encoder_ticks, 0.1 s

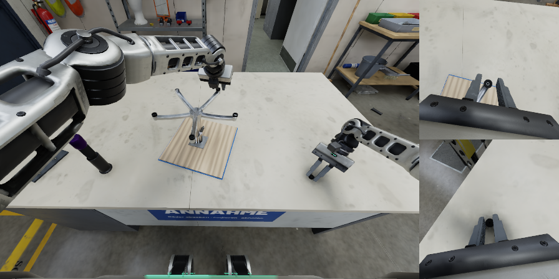R joints 47 52 -64 52 -80 93 -139, 382 -394 16, -38 43 -82, 75 66 0, 17. L joints 93 -5 -112 41 -92 48 38, 678 -35 215, 55 -15 -82, -26 -96 0, 32. Torso joints 438. Base. Head 0 50. Camera 117 0 546, 64 0 -77, 0 -100 0
2583,2642,1318,2635,1135,3105,462,17,3106,1990,773,2512,1002,2597,2481,32,438,0,0,2048,2049,2617

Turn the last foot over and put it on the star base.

2587,2664,1323,2673,1143,3117,484,0,3125,1997,780,2526,1008,2611,2481,32,438,0,0,2048,2049,2616
